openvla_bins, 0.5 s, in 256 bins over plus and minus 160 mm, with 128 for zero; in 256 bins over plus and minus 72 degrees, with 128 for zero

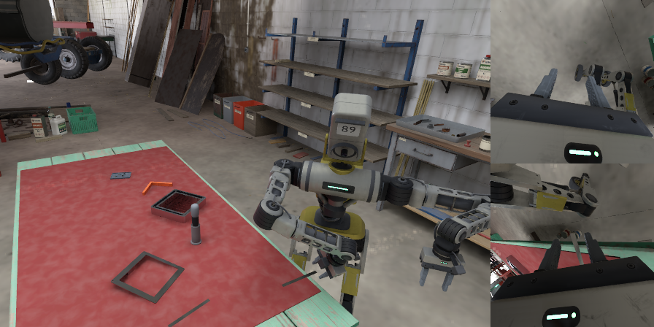R 285 407 1240, -28 57 77, 35 81 -48, 46. L 612 392 1046, -3 92 40, -95 -15 28, 56. Base. Camera 894, 3 -91 -40

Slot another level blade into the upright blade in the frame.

129 128 129 129 127 126 107 128 128 128 128 128 128 129 128 128 128
